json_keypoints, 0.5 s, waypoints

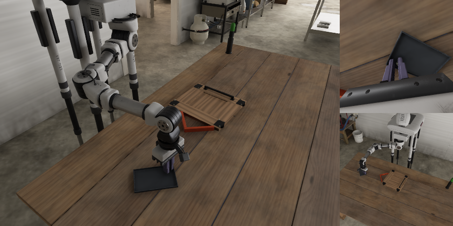R 722 -340 19, -1 0 -100, -14 -99 0, 11. Base. Camera 1026 -788 672, -44 66 -60, 83 56 0
{"arm": {"points": [723.0, -340.0, 139.0, 724.5, -324.7, 18.9, 720.1, -355.1, 19.0]}, "base": [0.0, 0.0, 0.000]}

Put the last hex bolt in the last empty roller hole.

{"arm": {"points": [722.7, -339.5, 136.7, 724.1, -325.9, 16.7, 720.1, -353.0, 16.7]}, "base": [0.1, -0.1, 0.000]}
